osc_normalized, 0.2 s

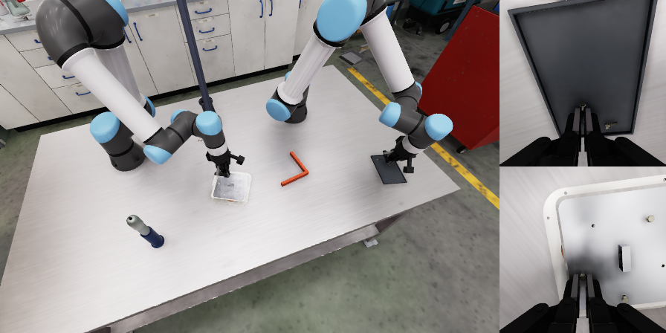R 325 -15 42, 6 7 -100, 82 -58 1, 6. L 506 668 30, -23 9 -97, -39 -92 0, 2. Camera 871 -69 829, -56 16 -81, 33 94 -4

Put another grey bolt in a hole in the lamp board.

[0.000, 0.000, 0.000, 0.000, 0.000, 0.000, 0.56, 0.003, -0.005, 0.081, 0.000, 0.000, 0.000, 1.00]
